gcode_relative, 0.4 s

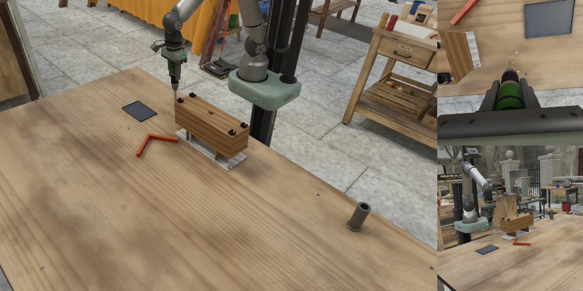R 483 -78 961, 0 0 -100, 1 -100 0, 33. Base. Camera 1249 896 1620, -57 -51 -65, -70 71 6

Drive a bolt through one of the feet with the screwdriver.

G91 G1 X0.6 Y-8.1 Z-18.6 A0.0 B0.0 C0.0 S22.9
